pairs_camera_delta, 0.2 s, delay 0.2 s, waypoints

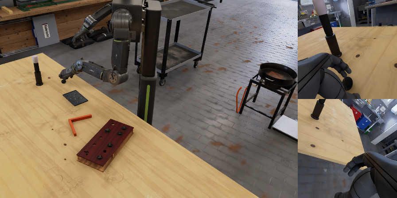R -523 -405 2062, -7 82 57, -95 11 -28, 42, tips 12 12 104, 20 67 105, 5 67 105, -8 34 55, -18 33 50. L -558 -150 1867, -25 44 86, 96 -1 28, 42, tips 13 -12 104, 20 -66 105, 6 -67 105, -8 -34 55, -18 -33 50. Base. Camera 1787, 8 -82 -57

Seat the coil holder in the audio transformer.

R: position x=+0 y=+0 z=+0 grip=-1 thumb thumb_x=+0 thumb_y=+0 thumb_z=+0 index index_x=+0 index_y=+0 index_z=+0 middle middle_x=+0 middle_y=+0 middle_z=+0 ring ring_x=+0 ring_y=+0 ring_z=+0 little little_x=+0 little_y=+1 little_z=-1 | L: position x=-21 y=+17 z=-1 rotation rx=+0.9 ry=-8.1 rz=-5.2 grip=-1 thumb thumb_x=+0 thumb_y=+0 thumb_z=+0 index index_x=+0 index_y=+0 index_z=+0 middle middle_x=+0 middle_y=+0 middle_z=+0 ring ring_x=+0 ring_y=+0 ring_z=-1 little little_x=+1 little_y=+0 little_z=-1 | base forward=+0 left=+0 turn_left=-0.1
